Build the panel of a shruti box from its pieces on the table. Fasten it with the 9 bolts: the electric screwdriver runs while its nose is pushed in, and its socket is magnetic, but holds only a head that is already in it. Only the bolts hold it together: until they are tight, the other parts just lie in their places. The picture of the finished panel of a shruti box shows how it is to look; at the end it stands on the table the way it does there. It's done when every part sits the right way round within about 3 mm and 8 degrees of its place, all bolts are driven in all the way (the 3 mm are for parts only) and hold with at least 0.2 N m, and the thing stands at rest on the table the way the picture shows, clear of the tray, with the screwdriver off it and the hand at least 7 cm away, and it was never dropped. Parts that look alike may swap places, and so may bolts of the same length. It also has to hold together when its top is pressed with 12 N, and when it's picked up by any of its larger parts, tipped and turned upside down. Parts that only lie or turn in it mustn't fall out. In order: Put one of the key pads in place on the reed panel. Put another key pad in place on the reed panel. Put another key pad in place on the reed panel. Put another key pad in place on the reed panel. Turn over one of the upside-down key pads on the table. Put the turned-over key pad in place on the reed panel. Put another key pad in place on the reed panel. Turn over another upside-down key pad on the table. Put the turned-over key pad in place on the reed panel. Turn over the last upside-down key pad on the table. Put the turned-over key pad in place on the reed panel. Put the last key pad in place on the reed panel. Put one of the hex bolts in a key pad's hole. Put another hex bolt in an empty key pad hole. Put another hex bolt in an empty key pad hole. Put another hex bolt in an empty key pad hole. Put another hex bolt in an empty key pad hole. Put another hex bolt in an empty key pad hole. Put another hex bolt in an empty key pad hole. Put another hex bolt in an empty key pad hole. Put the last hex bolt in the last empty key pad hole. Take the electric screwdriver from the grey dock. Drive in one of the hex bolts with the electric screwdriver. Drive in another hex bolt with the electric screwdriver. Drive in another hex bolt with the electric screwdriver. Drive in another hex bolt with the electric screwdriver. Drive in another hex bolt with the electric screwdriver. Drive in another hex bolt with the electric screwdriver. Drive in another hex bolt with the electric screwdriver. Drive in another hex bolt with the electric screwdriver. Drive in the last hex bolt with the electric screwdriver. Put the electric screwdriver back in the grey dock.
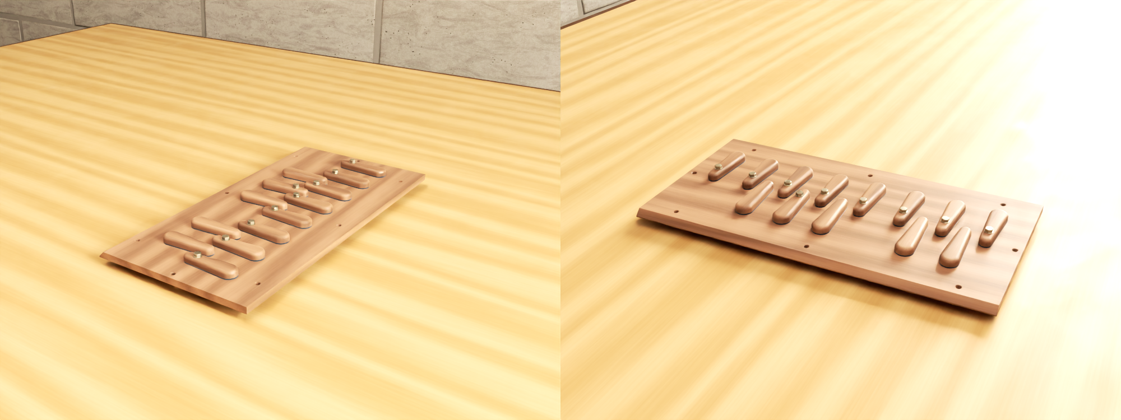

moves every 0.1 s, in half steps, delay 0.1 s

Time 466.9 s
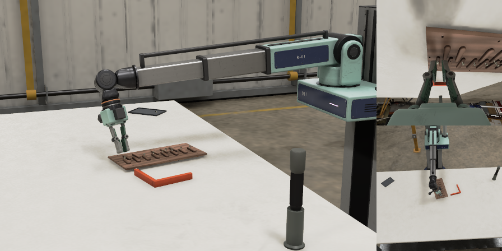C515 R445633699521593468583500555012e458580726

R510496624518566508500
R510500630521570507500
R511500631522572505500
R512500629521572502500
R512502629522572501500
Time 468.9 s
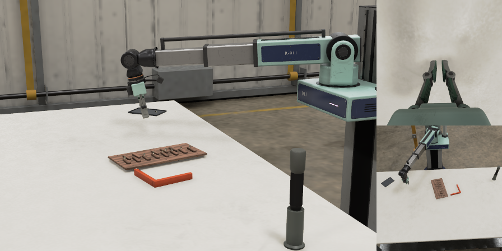C515 R455634813523597502503502400012e466578811

R516502626498570480500
R516502626496570479500
R515502628493572480500
R515502628491572481500
R513500627488570482500
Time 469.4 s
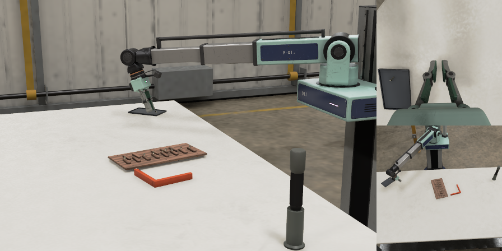C515 R459634841534592483451503413012e463581846

R511500627487570484500
R509500626485570485500
R508502623484570487500
R509512606485558489500
R506530577490542493500
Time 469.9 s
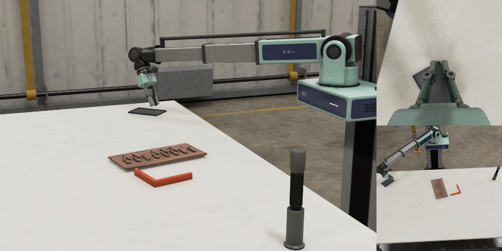C515 R462635869529585456414503449012e468586884

R504538545494526498500
R502536520
R501522507
hold
R498504499500500500500
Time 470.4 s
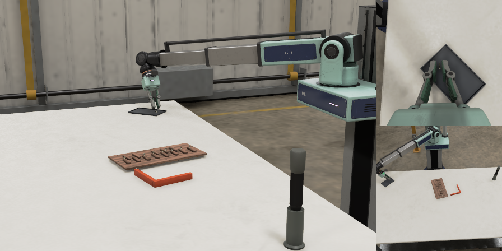C515 R463641877523583449407503463012e471592892

hold
hold
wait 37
R500502500
R500506500500498500500
R502512501
